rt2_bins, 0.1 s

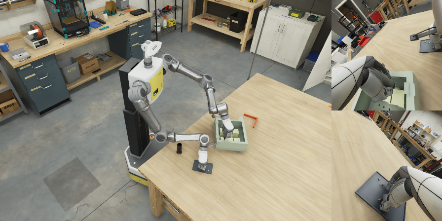R 649 -287 6, 0 0 -100, 28 -96 0, 2, tips 18 37 122, 19 64 123, 7 47 80, -11 44 71. L 730 -15 136, -3 7 -100, -82 57 7, 21, tips 16 -31 133, 26 -69 134, 6 -69 134, -11 -46 61. Base. Camera 844 -1337 1554, -32 66 -68, 91 42 -1

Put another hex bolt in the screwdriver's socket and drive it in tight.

0 128 128 128 128 128 128 249 128 128 128 128 128 128 128 128 128 128 128 128 128 127 128 128 128 128 239 128 128 128 128 128 128 128 128 128 128 128 128 128 128 128
